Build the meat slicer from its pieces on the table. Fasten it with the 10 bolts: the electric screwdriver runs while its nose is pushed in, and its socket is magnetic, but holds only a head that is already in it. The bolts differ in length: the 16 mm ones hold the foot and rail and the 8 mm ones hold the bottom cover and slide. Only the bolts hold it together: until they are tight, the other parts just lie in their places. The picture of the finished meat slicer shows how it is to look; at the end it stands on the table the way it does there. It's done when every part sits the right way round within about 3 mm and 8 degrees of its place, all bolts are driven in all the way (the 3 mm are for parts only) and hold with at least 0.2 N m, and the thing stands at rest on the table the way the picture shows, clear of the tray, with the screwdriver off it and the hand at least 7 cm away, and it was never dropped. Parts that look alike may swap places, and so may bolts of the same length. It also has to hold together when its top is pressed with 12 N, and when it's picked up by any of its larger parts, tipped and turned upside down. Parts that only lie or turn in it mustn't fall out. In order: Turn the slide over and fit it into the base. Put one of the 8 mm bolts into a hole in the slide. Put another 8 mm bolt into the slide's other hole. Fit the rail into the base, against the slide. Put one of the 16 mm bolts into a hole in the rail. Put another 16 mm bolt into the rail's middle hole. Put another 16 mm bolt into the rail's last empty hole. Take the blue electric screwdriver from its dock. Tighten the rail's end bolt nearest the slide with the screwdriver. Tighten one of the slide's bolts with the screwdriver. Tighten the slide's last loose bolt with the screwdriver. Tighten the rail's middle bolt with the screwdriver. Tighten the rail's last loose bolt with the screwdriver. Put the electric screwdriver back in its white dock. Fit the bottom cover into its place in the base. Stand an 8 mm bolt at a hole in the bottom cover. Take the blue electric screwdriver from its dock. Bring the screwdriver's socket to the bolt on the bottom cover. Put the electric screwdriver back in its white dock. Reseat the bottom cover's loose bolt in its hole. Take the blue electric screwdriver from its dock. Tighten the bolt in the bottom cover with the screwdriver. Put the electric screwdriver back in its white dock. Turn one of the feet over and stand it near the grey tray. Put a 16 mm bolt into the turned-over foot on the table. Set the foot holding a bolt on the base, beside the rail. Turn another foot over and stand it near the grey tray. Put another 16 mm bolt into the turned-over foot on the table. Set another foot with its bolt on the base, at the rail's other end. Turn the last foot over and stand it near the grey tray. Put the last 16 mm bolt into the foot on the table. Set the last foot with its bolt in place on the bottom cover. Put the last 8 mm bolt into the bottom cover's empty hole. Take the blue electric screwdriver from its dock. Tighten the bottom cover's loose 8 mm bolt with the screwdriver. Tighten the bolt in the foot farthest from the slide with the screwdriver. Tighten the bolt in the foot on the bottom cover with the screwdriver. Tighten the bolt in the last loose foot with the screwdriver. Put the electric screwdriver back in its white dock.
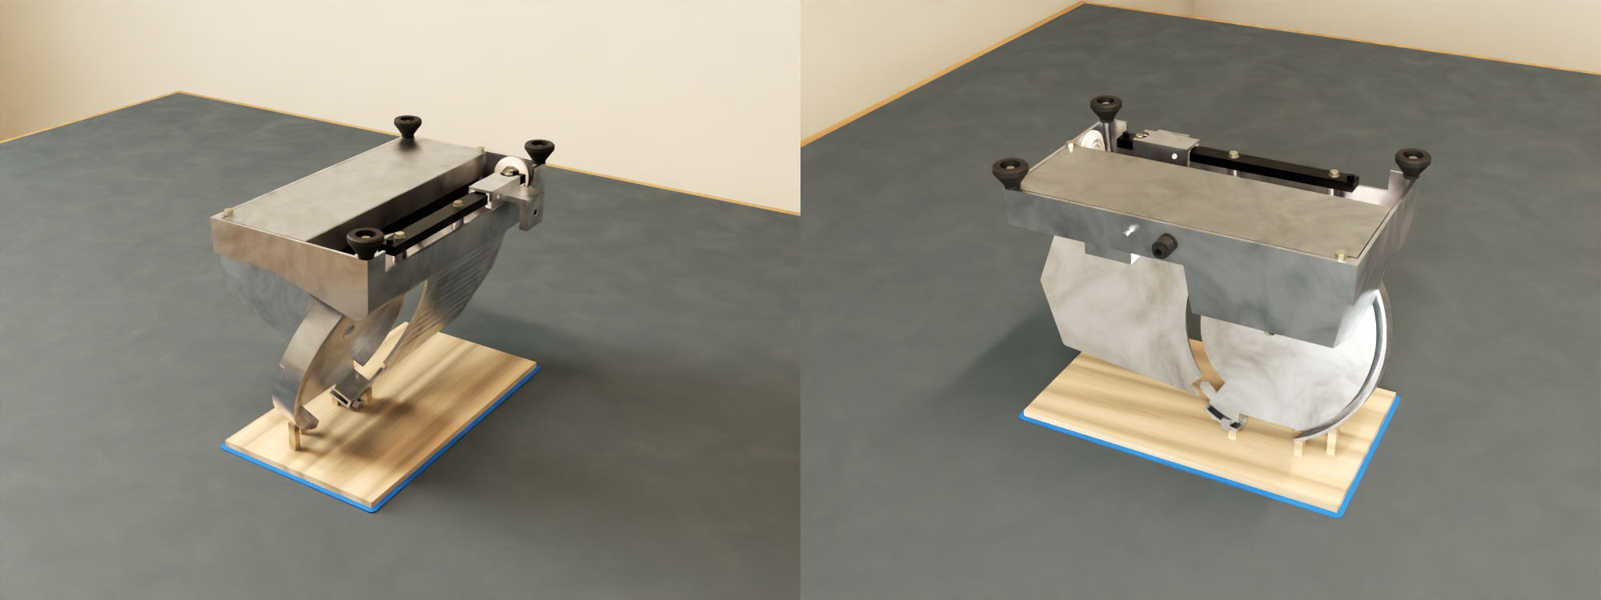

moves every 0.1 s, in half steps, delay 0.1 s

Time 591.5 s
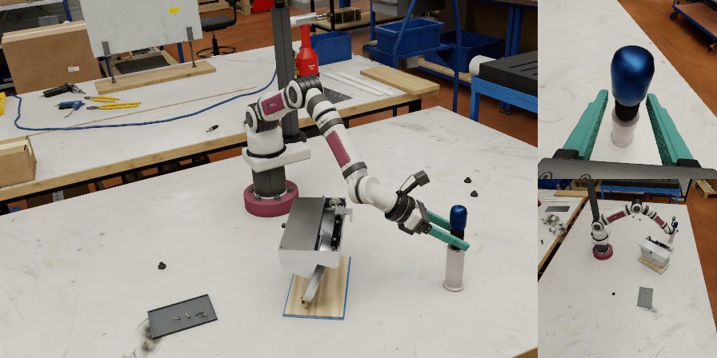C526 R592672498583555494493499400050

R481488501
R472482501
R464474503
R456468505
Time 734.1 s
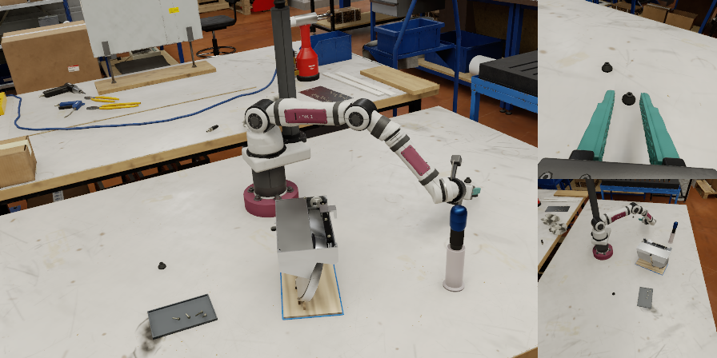C526 R631696597556543571579499439032

R511516509
R516518513
R517518514
R514516512
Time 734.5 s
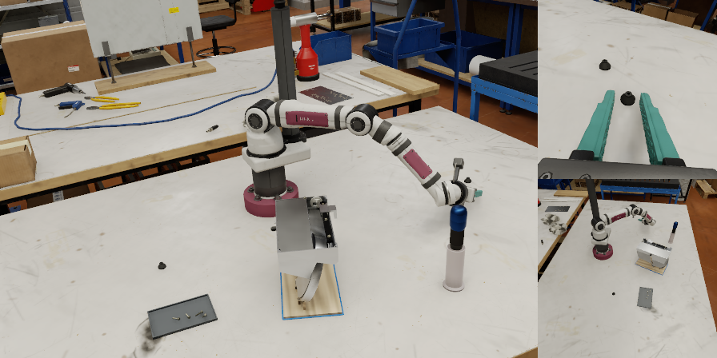C526 R634700599555542572579499439032

R510512510
R507506508
R504502505
hold
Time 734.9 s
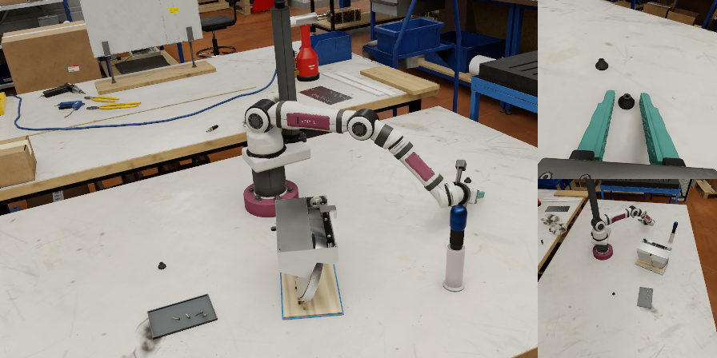C526 R635702601556543571579499439032

hold
R501502503500500500468
hold
hold
hold
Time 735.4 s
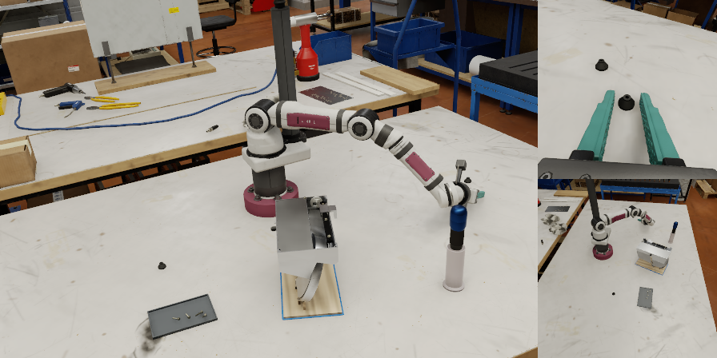C526 R636702601556542571579499439024

hold
hold
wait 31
R502498501
R499492502
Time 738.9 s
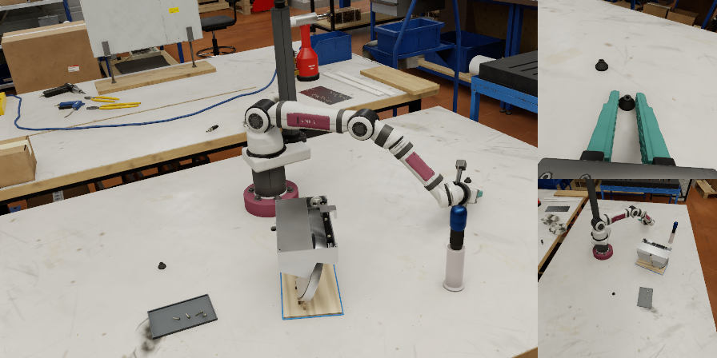C526 R636702601556542571579499439021

R496478500
R489464496500500504500
R476452489501502510500
R461444483501502514500
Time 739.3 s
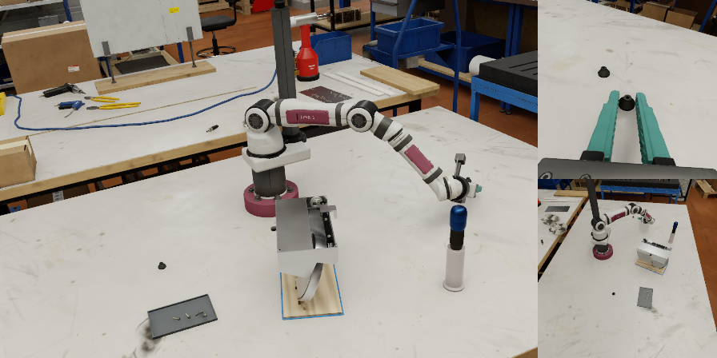C526 R634696600555544571578501438021

R445440476501502519500
R432438469499504522500
R426440464499504522500
R425442458499504522500
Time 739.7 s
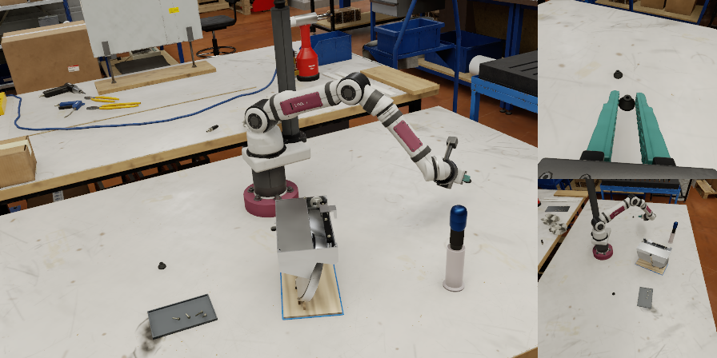C526 R621683594553551568575510434021

R425444454497506521500
R426446452493508521500
R425450449491508520500
R423452446491510520500
